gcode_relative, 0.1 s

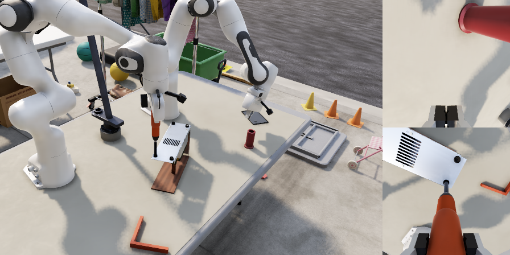R 422 -150 349, 2 0 -100, 74 -67 1, 35. L 494 483 101, -8 -47 -88, 2 -88 47, 2. Camera 1164 -1007 1012, -48 70 -53, 80 59 6

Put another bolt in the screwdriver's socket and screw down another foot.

T1 G91 G1 X0.0 Y0.0 Z0.0 A0.0 B0.0 C0.0 S0.0
T2 G91 G1 X-0.3 Y-12.3 Z3.8 A-1.7 B2.4 C3.0 S0.0
